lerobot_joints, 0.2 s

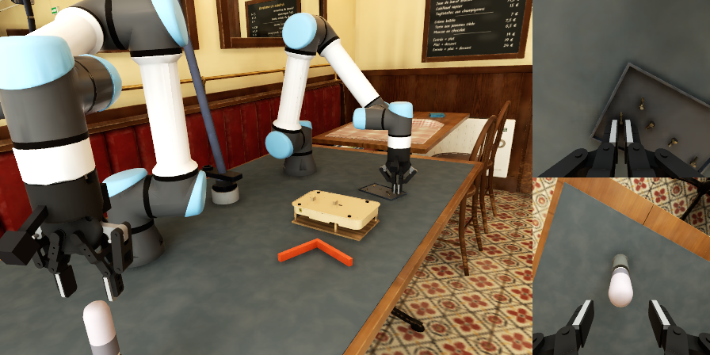R joints -51 3 104 107 90 12, 473 -719 994, -1 1 -100, -89 -45 1, 61. L joints -7 14 128 142 90 -88, 520 345 789, 0 0 -100, -99 -17 0, 6. Camera 913 -887 1257, -59 74 -32, 79 61 -6
{"right_j1.pos": -51.3, "right_j2.pos": 2.8, "right_j3.pos": 103.9, "right_j4.pos": 106.6, "right_j5.pos": 89.8, "right_j6.pos": 11.9, "right_grip.pos": 71, "left_j1.pos": -7.5, "left_j2.pos": 13.9, "left_j3.pos": 127.7, "left_j4.pos": 141.7, "left_j5.pos": 89.9, "left_j6.pos": -87.7, "left_grip.pos": 7}

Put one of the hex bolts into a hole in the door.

{"right_j1.pos": -51.3, "right_j2.pos": 2.8, "right_j3.pos": 103.9, "right_j4.pos": 106.6, "right_j5.pos": 89.8, "right_j6.pos": 11.9, "right_grip.pos": 72, "left_j1.pos": -7.0, "left_j2.pos": 12.3, "left_j3.pos": 127.1, "left_j4.pos": 139.7, "left_j5.pos": 90.4, "left_j6.pos": -87.2, "left_grip.pos": 1}
